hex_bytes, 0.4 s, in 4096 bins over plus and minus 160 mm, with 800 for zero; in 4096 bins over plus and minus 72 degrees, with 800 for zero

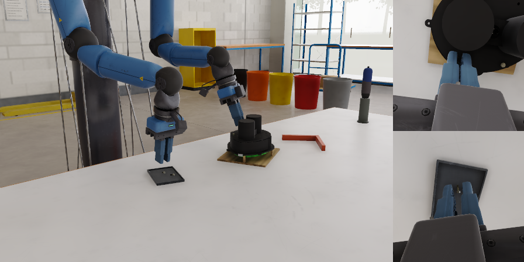R -100 339 1009, -12 98 14, 75 -1 66, 13. L 141 288 1223, 31 94 -15, -44 0 -90, 6. Base. Camera 389, 0 25 97, 100 1 0

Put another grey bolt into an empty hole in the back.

8047EB849800800800DD9800800800800800800FFA800800800
